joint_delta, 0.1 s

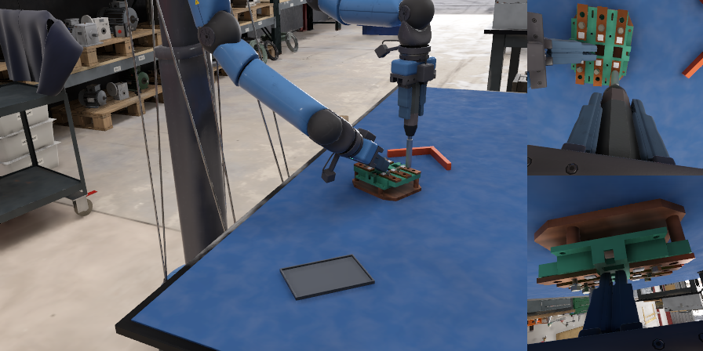R joints 1 6 53 64 -54 -103, 488 -63 64, 35 71 -61, -90 43 -1, 4. L joints -28 29 62 0 -91 -2, 544 -30 194, 0 0 -100, 49 87 0, 31. Torso joints 843. Base. Camera 852 -1228 559, -47 79 -39, 87 49 -6

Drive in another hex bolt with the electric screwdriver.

R497505487496506500503 L502503485503512498470 B500500500
